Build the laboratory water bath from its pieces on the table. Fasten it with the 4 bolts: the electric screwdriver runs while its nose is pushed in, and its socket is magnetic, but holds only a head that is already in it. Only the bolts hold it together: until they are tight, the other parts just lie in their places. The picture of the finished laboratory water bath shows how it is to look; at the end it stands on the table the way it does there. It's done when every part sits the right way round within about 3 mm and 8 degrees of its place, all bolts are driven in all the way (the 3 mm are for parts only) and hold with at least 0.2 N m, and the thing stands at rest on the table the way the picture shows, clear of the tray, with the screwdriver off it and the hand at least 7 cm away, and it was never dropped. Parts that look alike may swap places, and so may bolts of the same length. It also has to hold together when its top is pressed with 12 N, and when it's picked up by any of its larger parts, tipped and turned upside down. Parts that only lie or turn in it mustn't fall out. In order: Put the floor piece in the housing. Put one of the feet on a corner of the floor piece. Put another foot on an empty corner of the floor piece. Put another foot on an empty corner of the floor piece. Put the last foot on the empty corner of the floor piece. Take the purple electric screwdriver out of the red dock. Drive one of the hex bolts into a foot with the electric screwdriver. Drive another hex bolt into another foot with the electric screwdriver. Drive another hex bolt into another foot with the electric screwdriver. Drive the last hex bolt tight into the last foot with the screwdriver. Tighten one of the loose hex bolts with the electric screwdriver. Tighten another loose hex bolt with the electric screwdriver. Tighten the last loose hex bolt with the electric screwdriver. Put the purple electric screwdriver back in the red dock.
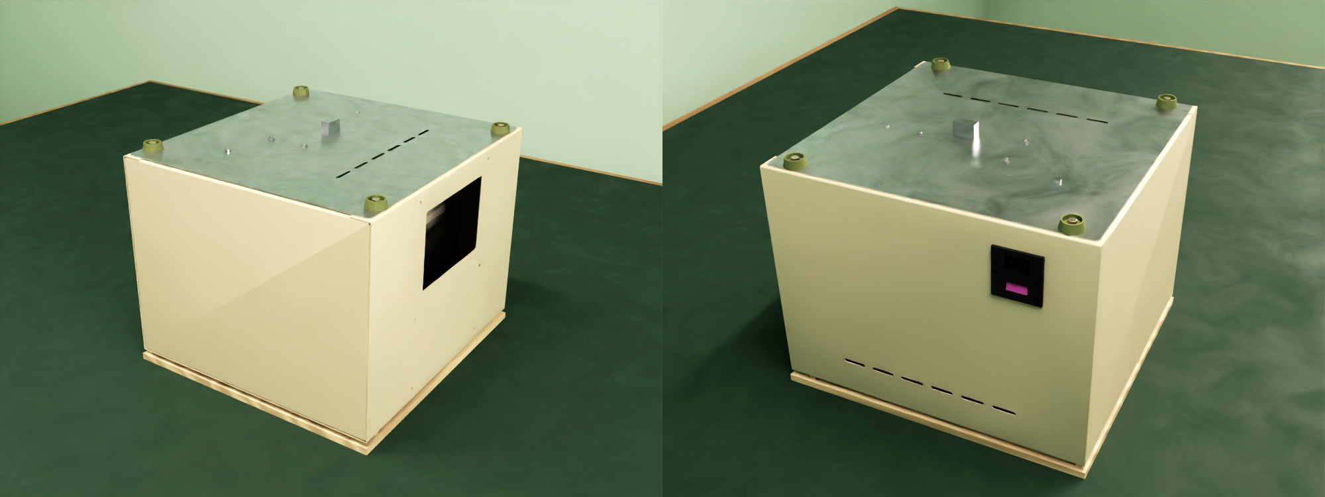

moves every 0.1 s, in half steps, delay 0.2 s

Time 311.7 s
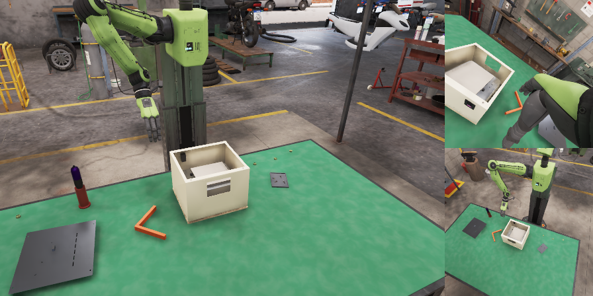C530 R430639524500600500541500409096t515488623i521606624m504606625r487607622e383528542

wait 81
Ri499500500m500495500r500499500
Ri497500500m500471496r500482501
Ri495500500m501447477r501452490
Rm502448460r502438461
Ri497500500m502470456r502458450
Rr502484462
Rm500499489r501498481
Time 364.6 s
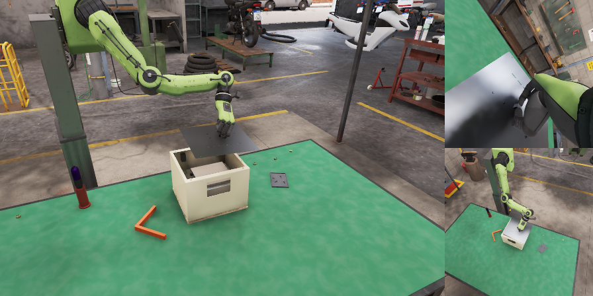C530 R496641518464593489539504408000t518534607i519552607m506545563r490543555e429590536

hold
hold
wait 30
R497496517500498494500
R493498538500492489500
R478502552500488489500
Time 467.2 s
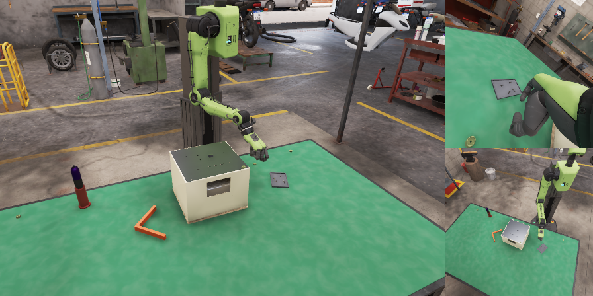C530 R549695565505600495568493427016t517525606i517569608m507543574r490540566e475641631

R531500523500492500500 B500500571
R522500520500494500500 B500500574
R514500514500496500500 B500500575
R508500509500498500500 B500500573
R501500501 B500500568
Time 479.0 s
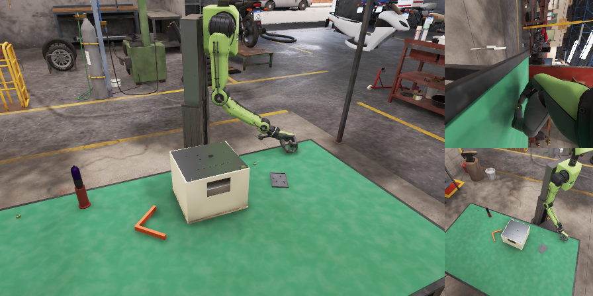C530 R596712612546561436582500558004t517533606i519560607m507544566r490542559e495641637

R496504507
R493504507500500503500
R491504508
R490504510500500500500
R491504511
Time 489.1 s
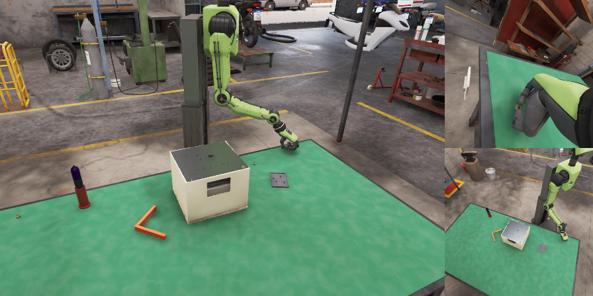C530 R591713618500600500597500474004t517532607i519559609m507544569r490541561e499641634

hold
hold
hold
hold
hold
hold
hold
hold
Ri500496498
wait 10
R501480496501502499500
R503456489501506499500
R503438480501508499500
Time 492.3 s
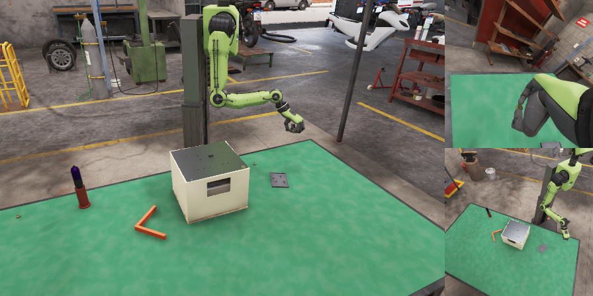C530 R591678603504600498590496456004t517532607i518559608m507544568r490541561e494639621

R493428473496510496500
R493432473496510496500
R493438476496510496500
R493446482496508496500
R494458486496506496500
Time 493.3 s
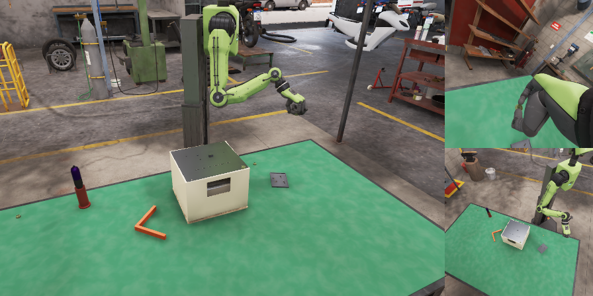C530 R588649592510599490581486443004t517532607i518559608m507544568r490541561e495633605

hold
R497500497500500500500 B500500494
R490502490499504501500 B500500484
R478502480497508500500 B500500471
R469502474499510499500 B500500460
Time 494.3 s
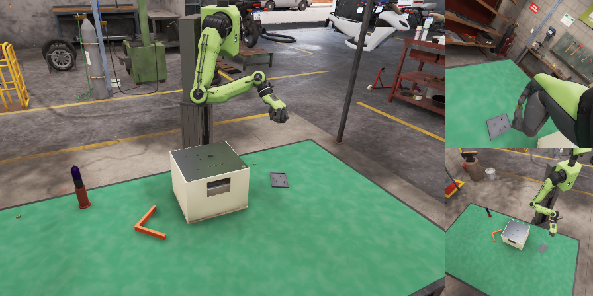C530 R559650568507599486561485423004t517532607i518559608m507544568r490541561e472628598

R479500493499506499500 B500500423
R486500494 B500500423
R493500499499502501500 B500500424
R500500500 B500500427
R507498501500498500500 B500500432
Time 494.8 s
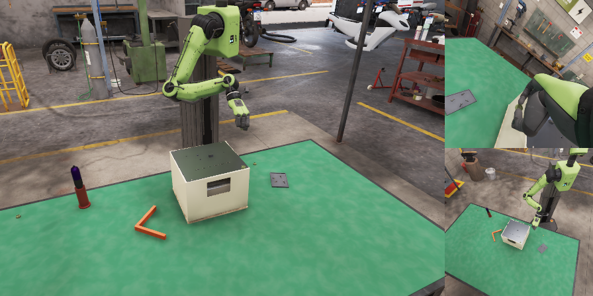C530 R516650551502598483532483407004t517532607i518559608m507544568r490541561e440623603

R516498502500496500500 B500500439
R524498502501494501500 B500500446
R528498500501494501500 B500500456
R535496499501492499500 B500500467
R541496499501490499500 B500500478
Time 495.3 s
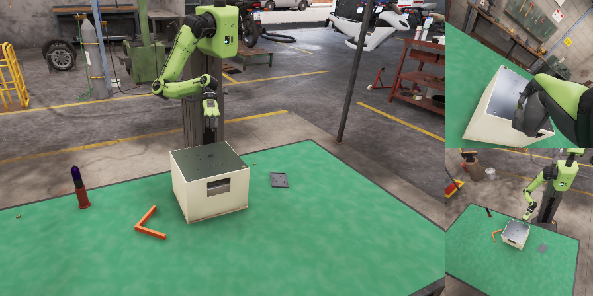C530 R486650548498599484512484402004t517532607i518559608m507544568r490541561e424627619

R544498499501490499500 B500500489
R544498499501490499500
R538498499501490499500
R527498499
R514500500501496499500
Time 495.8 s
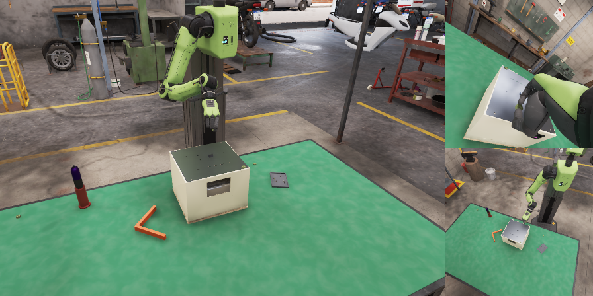C530 R490649547500599485516485402004t517532607i518559608m507544568r490541561e431632622

R504500501500498500500
hold
hold
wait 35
R501502501501502499500
R504510501507508499500
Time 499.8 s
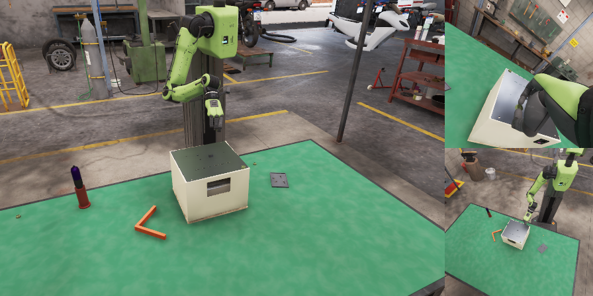C530 R493649547500599486518486403004t517532607i518559608m507544568r490541561e435633622

R504520504514512497500
R501536507516512499500
R499544507514508500500
R497540508510506501500
R496528507507504501500
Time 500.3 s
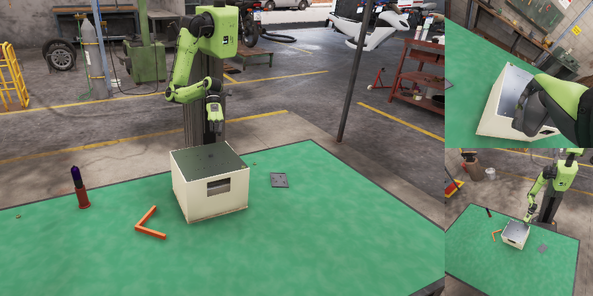C530 R494655549501600495510495401004t517532607i518559608m507544568r490541561e439634622

R499514504504502501500
hold
hold
hold
hold
hold
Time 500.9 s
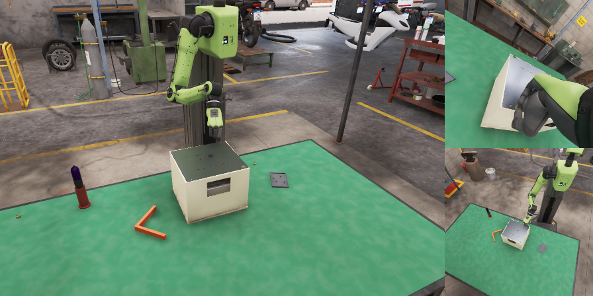C530 R493661550500600500508500400004t517532607i518559608m507544568r490541561e440635624

R500500500
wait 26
R503500500500498500500
R511506497497492500500
R520510495497488500500
R520512495499490499500
R513512496500494500500
R504512499
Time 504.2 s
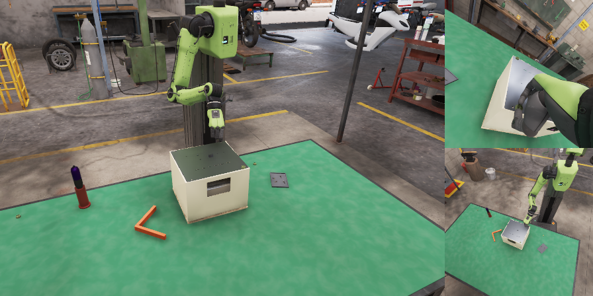C530 R496662549500600499514499401004t517532607i518559608m507544568r490541561e442636625

R501510501503500500500
R501506501
hold
R500500500
hold
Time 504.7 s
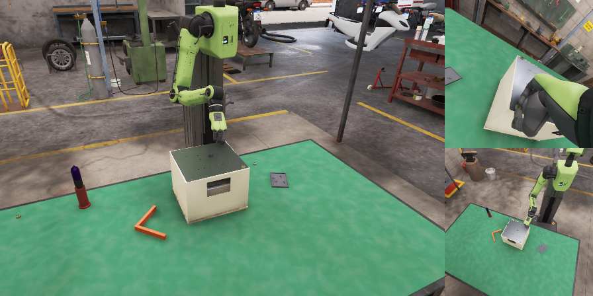C530 R497665549500600500516500401004t517532607i518559608m507544568r490541561e443636625

hold
Rt500501500i500498499
Rt501500500i500499500
Rt500498500i500502500
Rt500497500i500503500
Rt499496500i499505500
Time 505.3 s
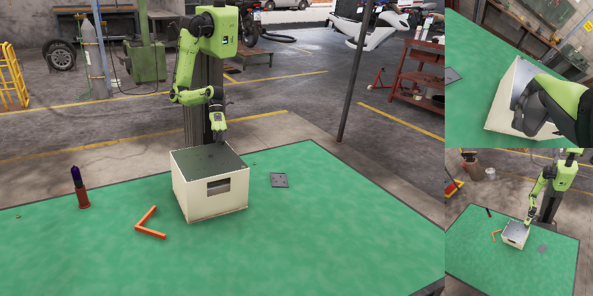C530 R497665549500600500515500401005t518532607i518559608m507544568r490541561e443636625

Rt499493500i499509500m500500502r500499502
Rt500495499i499507499m500500504r500499504
Rt500498499m500500504
Rm500500503r500500503
hold
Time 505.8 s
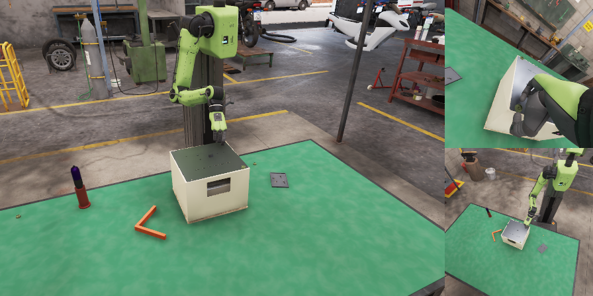C530 R497665549500600500515500401017t517524607i517568608m507544571r490540564e443636625

Rm500500501
hold
hold
hold
hold
Rm500500501
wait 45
R501480499499502499500
R506454497496502499500
R514438500490496496500
R525434506485488493500
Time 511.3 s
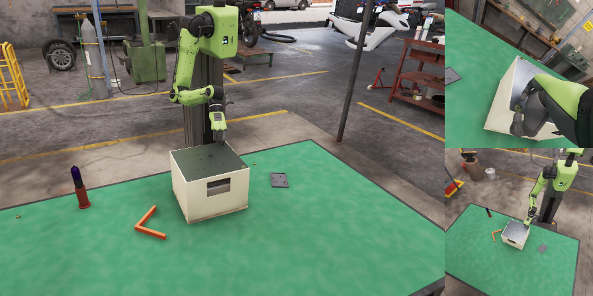C530 R497661549501600499515499401016t517525606i517569607m507544575r490540566e444636623

R535454519483480491500
R542482529486478491500
R532500524492484494500
R514502511
R504502501499498499500
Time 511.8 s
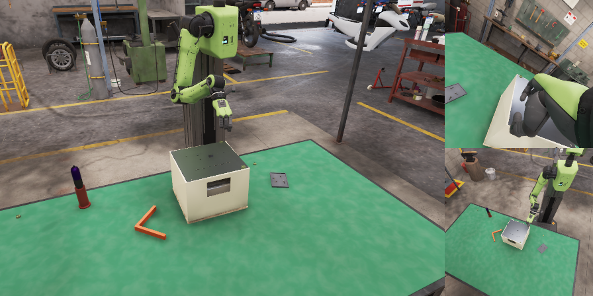C530 R506650552508599487528485405016t517525606i517569607m507544575r490540566e445638628

hold
hold
hold
B500500502
R507500501500498500500 B500500512
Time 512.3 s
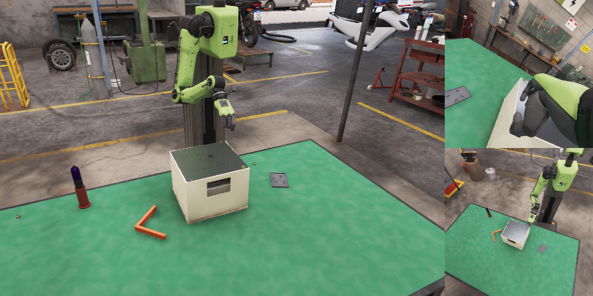C530 R507650553509599486529484406016t517525606i517569607m507544575r490540566e445638629

R524500504501494499500 B500500529
R547498507501488499500 B500500546
R558498510501486499500 B500500557
R552500513501486499500 B500500562
R531500512 B500500559
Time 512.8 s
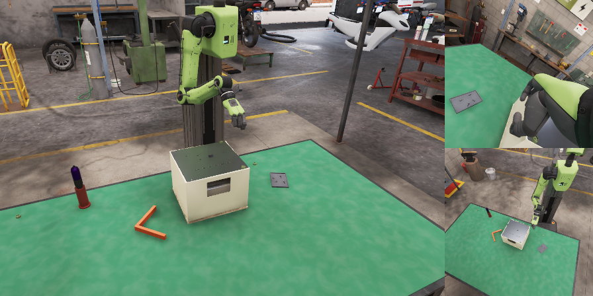C530 R526650557512599489544484412016t517525606i517569607m507544575r490540566e462639627

R506498506 B500500549
R482498496500504500500 B500500533
R461500483499510501500 B500500515
R449502474499514501500
R452500477500514500500
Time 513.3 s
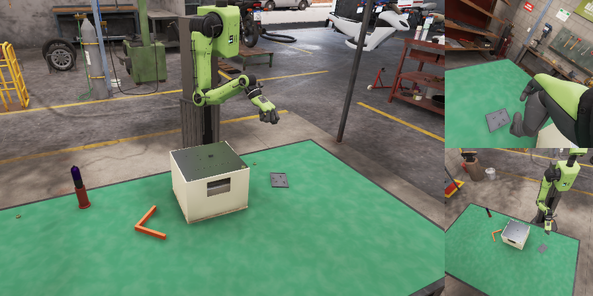C530 R552650568514599492561485422016t517525606i517569607m507544575r490540566e471639623

R469500486500510500500
R485500493
hold
R500500500500500500500
hold
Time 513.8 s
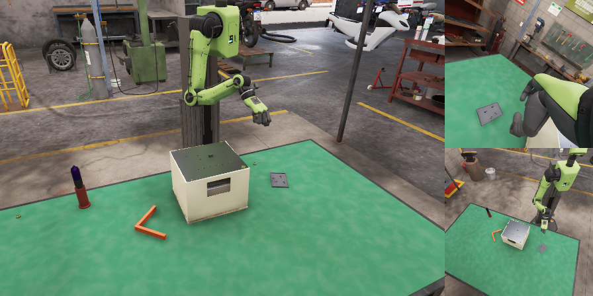C530 R543650564513599490554484417016t517525606i517569607m507544575r490540566e463638620

hold
hold
hold
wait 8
R500506503
R499532507503496503500
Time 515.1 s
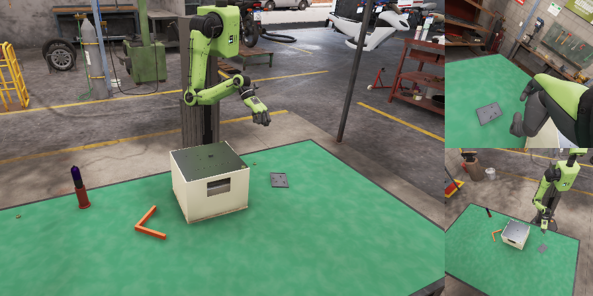C530 R543650564513599490554484417016t517525606i517569607m507544575r490540566e463638620

R497562514504494507500
R496584521506492509500
R494596525506490509500
R493600530506490509500
R491600531504490507500
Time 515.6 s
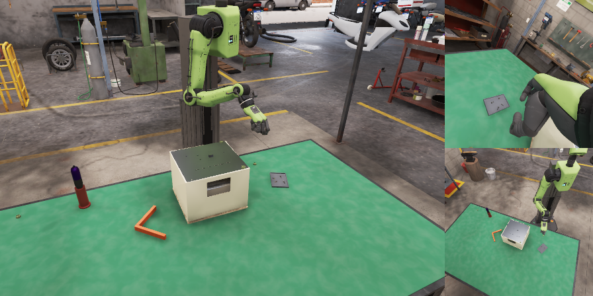C530 R542668568507600495560491420016t517525606i517569607m507544575r490540566e461639627

R491598534506490506500
R490596535504490507500
R491584531503490506500
R491572525501492504500
R493554521501494501500
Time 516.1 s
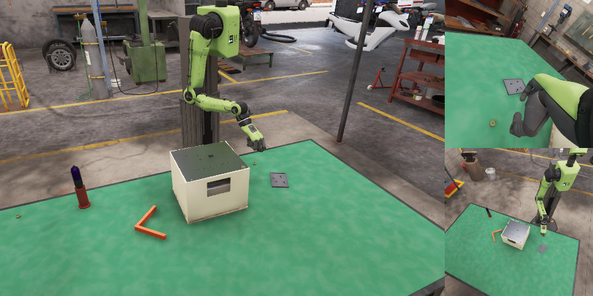C530 R539692576502600499567498426016t517525606i517569607m507544575r490540566e461640635

R494536514500496500500
R497518508500498500500
hold
hold
hold
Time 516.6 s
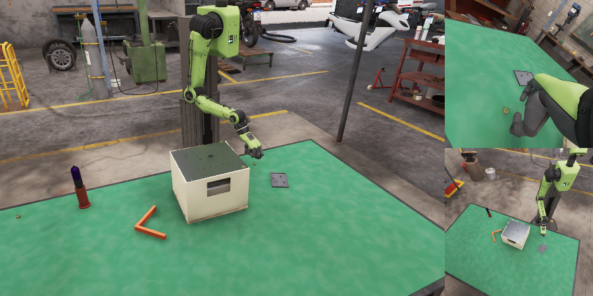C530 R538703580500600500570500429016t517525606i517569607m507544575r490540566e461641639

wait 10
R506518503499498499500
R513542507496494496500
R514548509497494497500
R508542506500496500500
R506532503501498501500
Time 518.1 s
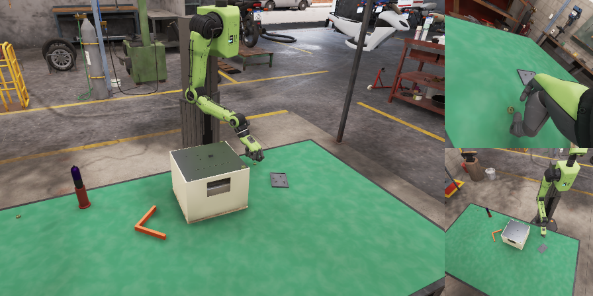C530 R539710581502600499572498431016t517525606i517569607m507544575r490540566e464641640

R501524501503500503500
R500512500503500503500
hold
hold
R500502500
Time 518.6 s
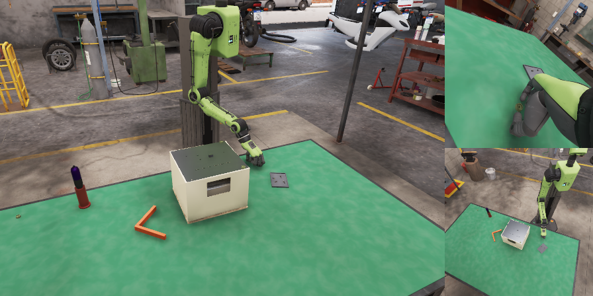C530 R540715582500600500573500432016t517525606i517569607m507544575r490540566e467641639

hold
Ri500501501
hold
R500504500
hold
hold
Ri499501502
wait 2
Rt501505500i501496501
hold
Ri501495500
Rt500502500i500495500
hold
Rt500502500i500496500
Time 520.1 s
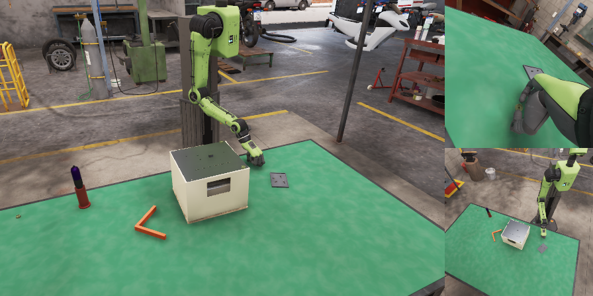C530 R540715582500600500573500432009t518530606i518564607m507544575r490540566e467641639

Rt500503500i500496501
Rt500503500i500496501
Rt500501500i500500501
Rt500501499i500499499m500500498r500500499
Rm500500497r500500497
Rt500502499i500497499m500500497
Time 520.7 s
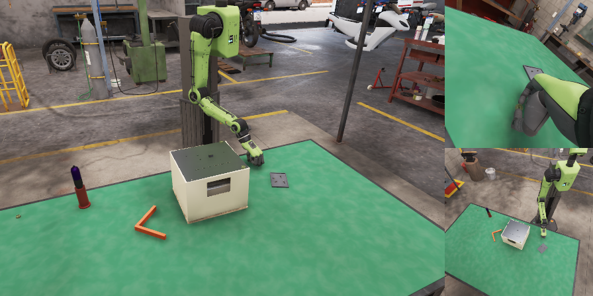C530 R540715582500600500573500432005t517532607i518560608m507544574r490540566e467641639

Rm500500497r500500497
Rm500500497r500501498
hold
hold
Rm500500499r500500499
hold
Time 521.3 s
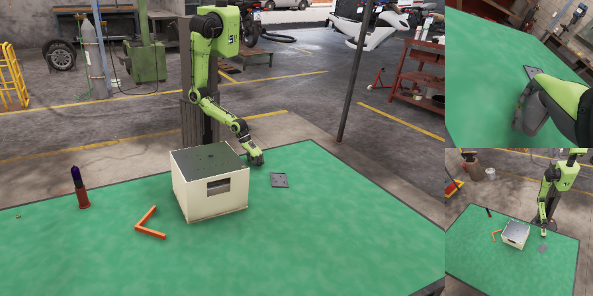C530 R540715582500600500573500432004t517532606i518560607m507544569r490541561e467641639

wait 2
R499502501
R499498501
R499494501
R500488500
hold
R500494500
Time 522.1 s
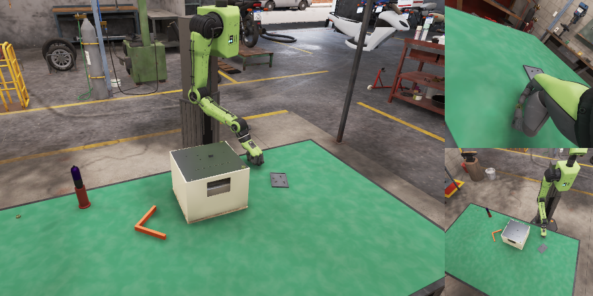C530 R540714582500600500573500432004t517532606i518560608m507544568r490541560e466641639

hold
hold
R501500499
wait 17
Ri501496498
hold
hold
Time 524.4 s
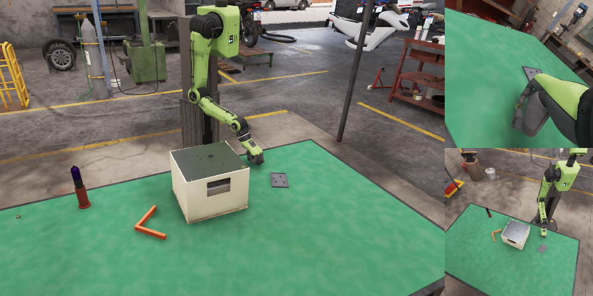C530 R540713582500600500573500432004t517532606i518560608m507544568r490541560e466641639

hold
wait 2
R500498497
R500480483499502501500
R502460465499504501500
R503454446497506503500
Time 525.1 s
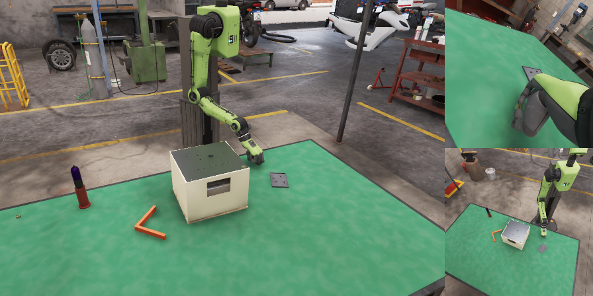C530 R540713582500600500573500432004t517532607i518560608m507544568r490541560e466641639

R503458435494508503500
R503460429494508503500
R501458426494510503500
R499458428494510503500
R499458431494510503500
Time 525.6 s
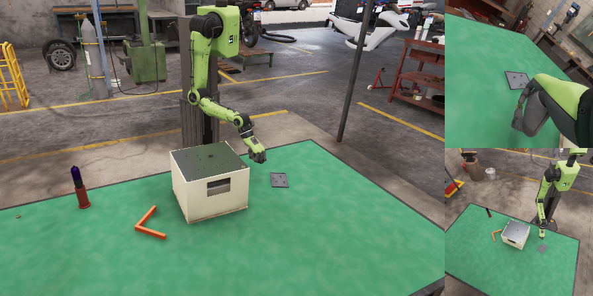C530 R541702567498600496569499427004t517532607i518560608m507544568r490541560e467640629

R496456431494512503500
R495456432494512503500
R496454434494512503500
R496452434496514501500
R495452432496514501500
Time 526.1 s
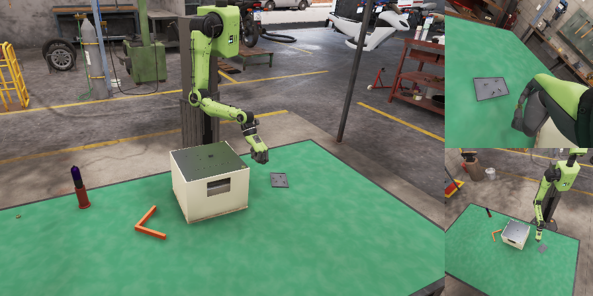C530 R540690548495600492561497421004t517532607i518560608m507544568r490541560e470637616

R493452433496514501500
R491450433496516501500
R488450433497518500500
R486450435496518499500
R482452436496518499500
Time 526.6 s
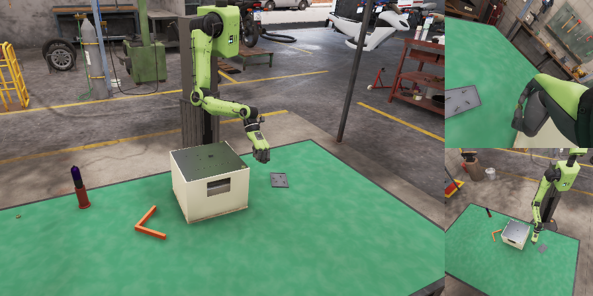C530 R539677530492599490550495413004t517532607i518560608m507544568r490541560e473632603

R479452436497520500500
R476454436499522499500
R475454438497522497500
R472454438497522497500
R467454438499524499500
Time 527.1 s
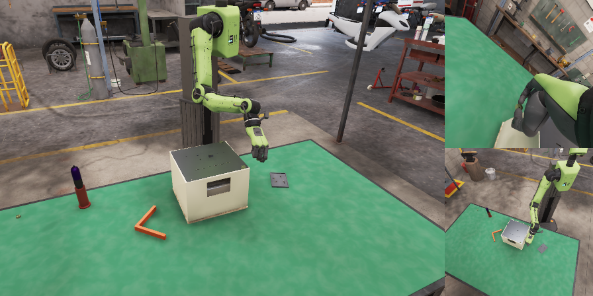C530 R534664512492599489532492406004t517532607i518560608m507544568r490541560e476625592

R462456439500526497500
R459456442499526496500
R458458443499526493500
R458458446499528493500
R455458449499526493500
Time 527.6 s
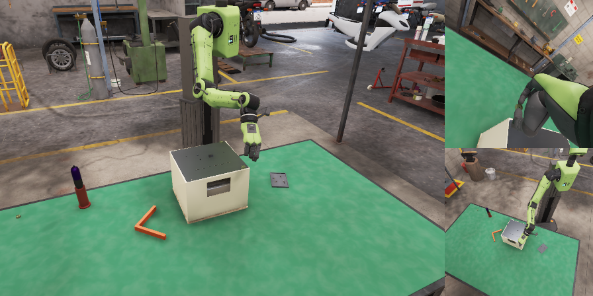C530 R525653495493599490510491401004t517532607i518560608m507544568r490541560e478615581

R458460454499524493500
R459462459499524493500
R466468469499520493500
R473476476499516496500
R485486487500508497500
